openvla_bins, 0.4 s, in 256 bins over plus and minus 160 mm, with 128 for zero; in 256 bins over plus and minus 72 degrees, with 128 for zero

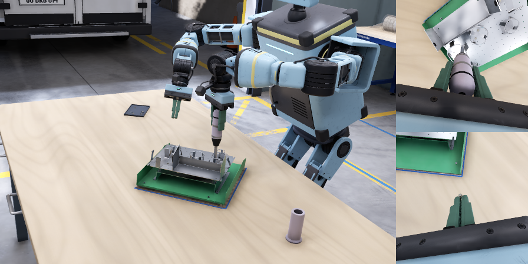R -95 -68 1849, -14 97 -20, -99 -16 -6, 2. L 65 -25 1508, -4 92 39, -46 -37 81, 36. Base. Camera 1546, 6 -92 -39

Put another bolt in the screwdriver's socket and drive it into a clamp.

142 133 102 120 141 125 0 128 128 128 128 128 128 0 128 128 128
